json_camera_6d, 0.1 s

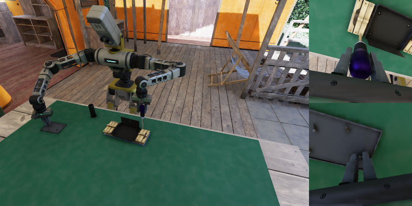R -787 149 1179, -2 81 59, -96 15 -24, 11. L -79 51 1037, -2 81 59, -98 -13 15, 35. Base. Camera 852, 2 -81 -59
{"right": {"position": [-0.787, 0.149, 1.179], "rotation": [0.288, 0.568, -0.771, -0.957, 0.155, -0.244], "gripper": 0.011}, "left": {"position": [-0.079, 0.051, 1.037], "rotation": [-0.200, 0.573, -0.795, -0.980, -0.131, 0.152], "gripper": 0.035}, "base": [0.000, 0.000, 0.000]}

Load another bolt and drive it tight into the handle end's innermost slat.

{"right": {"position": [-0.786, 0.149, 1.179], "rotation": [0.289, 0.566, -0.772, -0.957, 0.154, -0.246], "gripper": 0.011}, "left": {"position": [-0.079, 0.054, 1.040], "rotation": [-0.200, 0.573, -0.795, -0.980, -0.130, 0.152], "gripper": 0.000}, "base": [0.000, 0.000, 0.000]}
